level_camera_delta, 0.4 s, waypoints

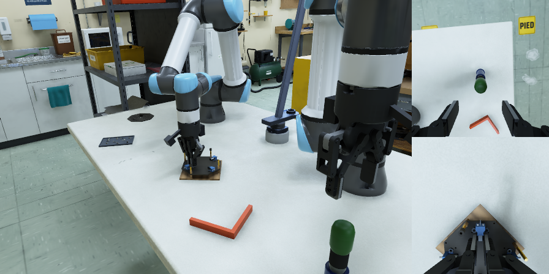R -72 477 950, 0 100 1, -63 0 77, 10. L 210 244 397, 0 100 0, -88 0 -48, 71. Camera 1295, -2 38 92, 100 5 0

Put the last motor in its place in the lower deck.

R500505500499501501490 L500500501500500500500
